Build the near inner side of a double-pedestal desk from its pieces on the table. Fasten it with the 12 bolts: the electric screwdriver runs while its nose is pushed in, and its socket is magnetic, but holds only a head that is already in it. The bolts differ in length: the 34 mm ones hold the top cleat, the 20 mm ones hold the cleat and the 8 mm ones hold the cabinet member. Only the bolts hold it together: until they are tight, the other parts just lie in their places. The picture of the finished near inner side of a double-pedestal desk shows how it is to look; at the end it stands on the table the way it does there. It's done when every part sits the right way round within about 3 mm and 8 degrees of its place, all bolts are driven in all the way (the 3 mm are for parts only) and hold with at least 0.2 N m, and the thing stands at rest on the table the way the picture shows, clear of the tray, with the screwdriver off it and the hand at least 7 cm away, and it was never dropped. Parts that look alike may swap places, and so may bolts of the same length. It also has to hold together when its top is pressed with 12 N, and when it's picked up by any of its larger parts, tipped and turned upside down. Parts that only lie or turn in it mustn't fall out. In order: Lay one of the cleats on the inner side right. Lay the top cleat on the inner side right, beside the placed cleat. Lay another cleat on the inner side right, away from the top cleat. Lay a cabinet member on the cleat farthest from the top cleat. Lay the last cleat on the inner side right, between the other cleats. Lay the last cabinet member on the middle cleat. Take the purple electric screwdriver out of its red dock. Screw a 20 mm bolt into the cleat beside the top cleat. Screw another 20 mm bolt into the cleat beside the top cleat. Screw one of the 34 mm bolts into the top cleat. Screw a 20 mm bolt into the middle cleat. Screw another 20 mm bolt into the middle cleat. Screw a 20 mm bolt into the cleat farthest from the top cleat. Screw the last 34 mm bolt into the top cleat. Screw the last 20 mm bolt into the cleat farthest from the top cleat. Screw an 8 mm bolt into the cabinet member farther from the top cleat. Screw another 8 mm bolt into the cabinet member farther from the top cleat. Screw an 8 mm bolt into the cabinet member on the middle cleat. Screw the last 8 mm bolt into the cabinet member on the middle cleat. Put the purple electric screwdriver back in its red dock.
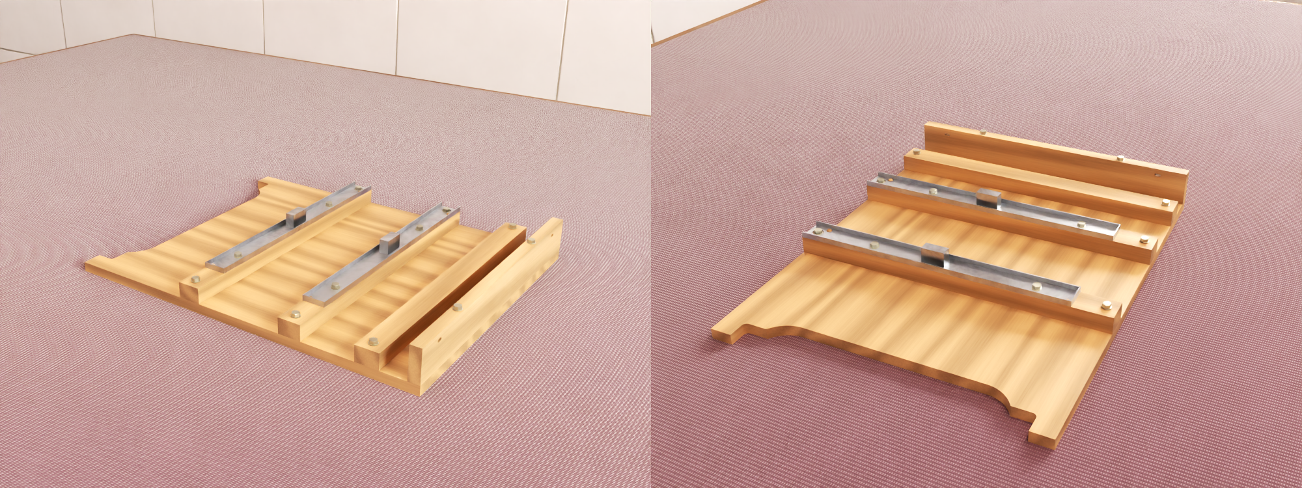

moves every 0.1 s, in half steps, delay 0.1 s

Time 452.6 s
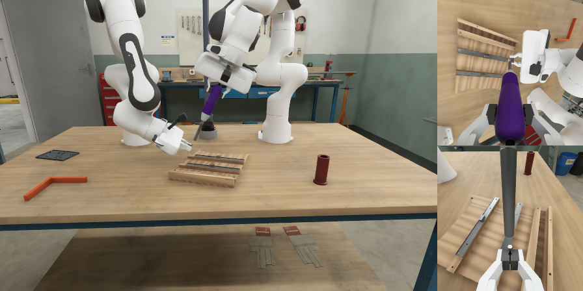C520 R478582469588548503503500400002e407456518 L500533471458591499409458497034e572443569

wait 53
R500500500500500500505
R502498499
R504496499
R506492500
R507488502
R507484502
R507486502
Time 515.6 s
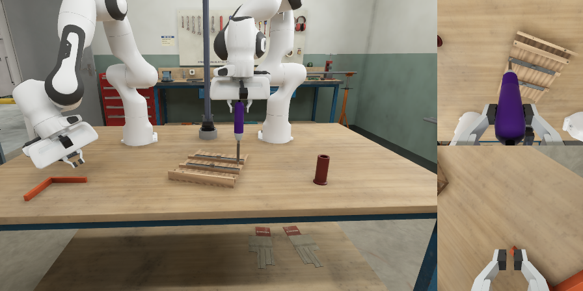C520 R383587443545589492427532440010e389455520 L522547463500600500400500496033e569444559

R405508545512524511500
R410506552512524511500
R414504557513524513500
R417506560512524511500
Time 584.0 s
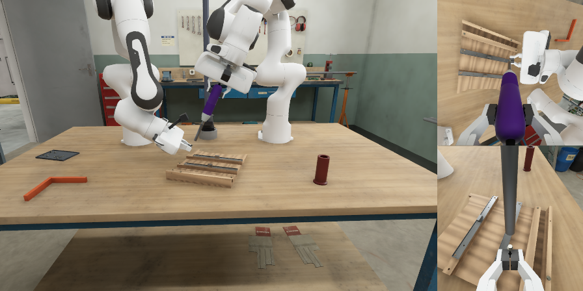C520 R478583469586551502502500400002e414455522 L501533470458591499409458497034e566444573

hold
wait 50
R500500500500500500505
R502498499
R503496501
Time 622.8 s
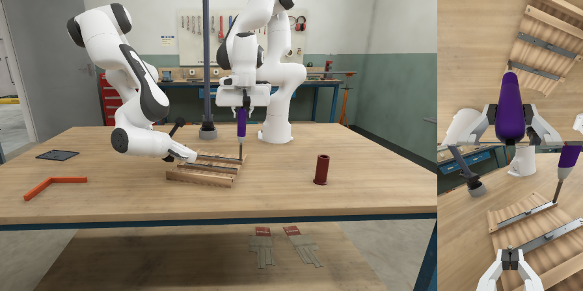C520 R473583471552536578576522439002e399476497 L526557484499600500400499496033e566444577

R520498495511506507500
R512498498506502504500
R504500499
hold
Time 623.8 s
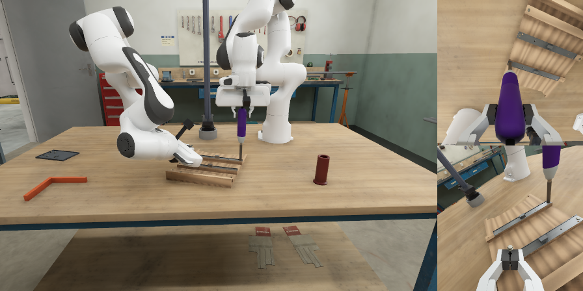C520 R478583470553533578572532438002e401479495 L526557484499600500400499496033e566444577

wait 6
L503506501
L503504501
L503500501499500503500
L508500499499500504500
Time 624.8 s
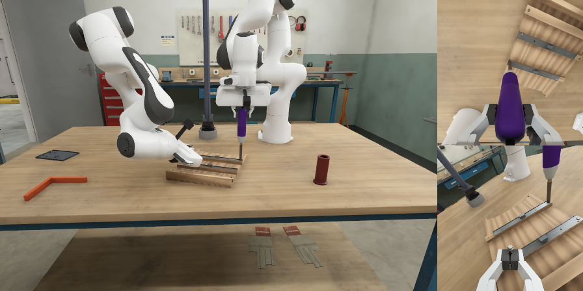C520 R478583470553533578572532438002e401479495 L526557484498600500400498496033e566444578

L516500499501500510500
L528504495504500518500
L535506492503500522500
L544510491505498528500
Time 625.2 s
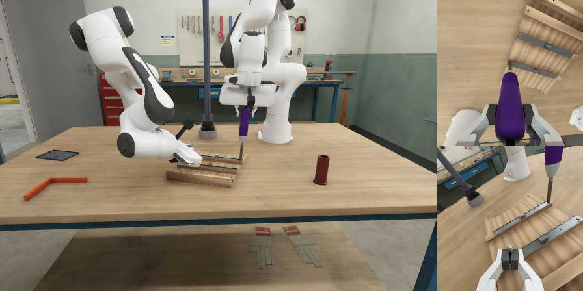C520 R478583470553533578572532438002e401479495 L530556484491600502400491497033e567444578

L547512490506498530500
L549516490507500532500
L547518488508500531500
L543518490508498529500
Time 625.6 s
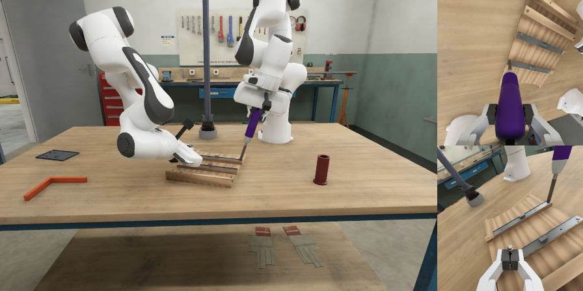C520 R478583470553533578572532438002e401479495 L541558481466594507406467496033e573443572

L537516492507498525500
L532508493504498518500
L523498494504500511500
L510482492502500506500
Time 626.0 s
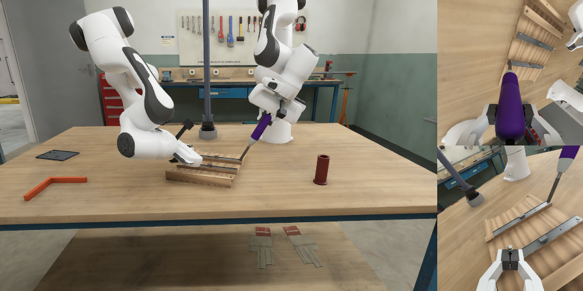C520 R478583470553533578572532438002e401479495 L547561480452587510412453493033e575442567

L493470492499500503500
L467458490496500499500
L441454488495500498500
L423450486495498498500
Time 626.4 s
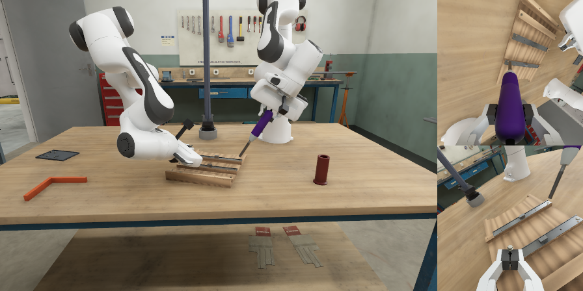C520 R478583470553533578572532438002e401479495 L546556478451586510413451494033e575442570

L415452487495498498500
L411452486493500498500
L411454486492500496500
L410456484492500496500
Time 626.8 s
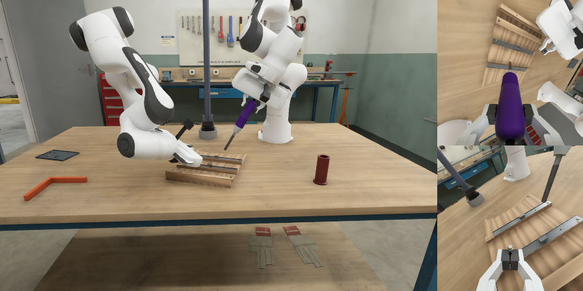C520 R478583470553533578572532438002e401479495 L529546475453588506412454494033e573443574

L407456487492500496500
L413460487493498498500
L422464489493498498500
L441472488
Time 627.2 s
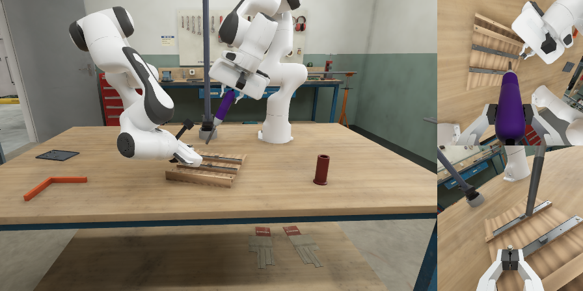C520 R478583470553533578572532438002e401479495 L510537472457590501410457496033e571443573

L459478491496500501500
L481488494
hold
L499498498500500500500
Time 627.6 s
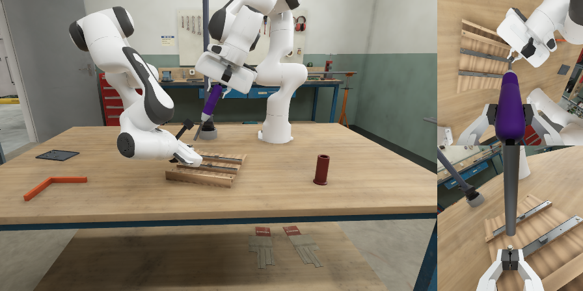C520 R478583470553533578572532438002e401479495 L500533470457590499410457497033e570443570

hold
hold
hold
hold
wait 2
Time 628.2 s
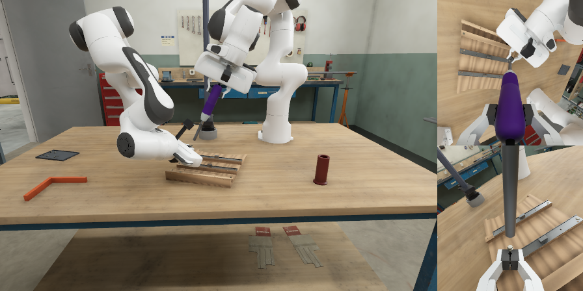C520 R478583470553533578572532438002e401479495 L500533470458591499410458497033e570443570

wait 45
R500500500500500500505
R502498499
R504494499
R504490501
R506486500
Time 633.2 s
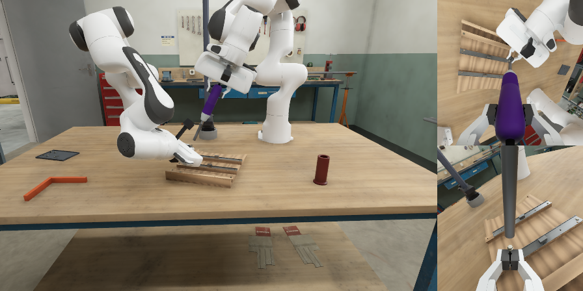C520 R478583470553533578572532438002e401478495 L500533470458591499410458497033e570443570

R506486500
R506486500
R504486501
R504486501
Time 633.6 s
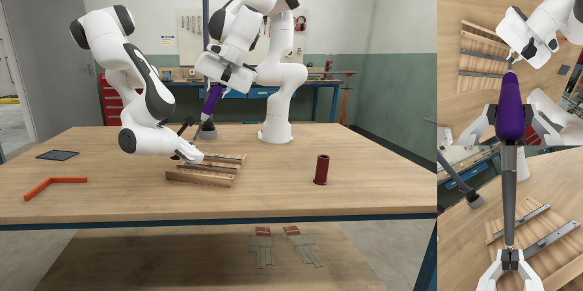C520 R480579470553533578571532438002e402477497 L500533470458591499410458497033e570443570

R504488501
R504490501
R504490501
R506490500
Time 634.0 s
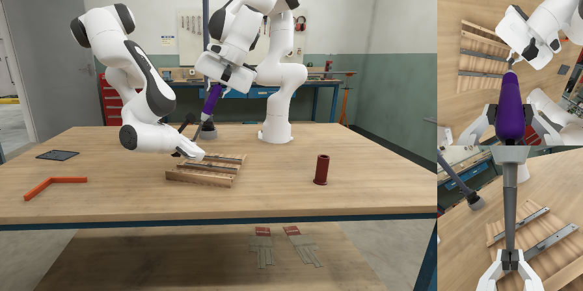C520 R480577470553533578571532438002e402475497 L501533470457591499410457497033e570443570

R506492500
R504494501
hold
R503496501502500499490
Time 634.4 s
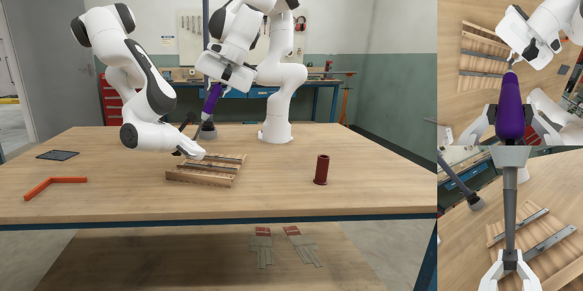C520 R481576470553533578571532438000e402475498 L501532470458591499410458497033e570443570

hold
R502500499
R500502500
R500502500
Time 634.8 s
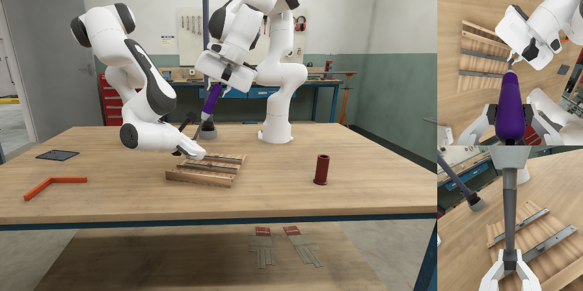C520 R481576470553533578571533438000e402475497 L501532470457591499410457497033e570443570

R498502501
hold
hold
R500500500
